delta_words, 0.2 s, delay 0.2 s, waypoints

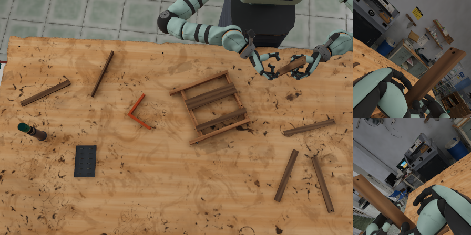R 379 1037 458, 100 0 -5, -5 26 -96, 24, tips 14 14 91, 14 64 92, 5 37 62. L 407 1026 453, -100 0 5, 4 -26 97, 12, tips 14 -22 90, 16 -56 91, 5 -37 53. Base. Camera 1466, 1 97 25, 100 -1 0

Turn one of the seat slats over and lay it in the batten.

R right 14 down 2 near 1 open 1t500500500i500501500m500500500 L close 12t501490496i501511495m500500500
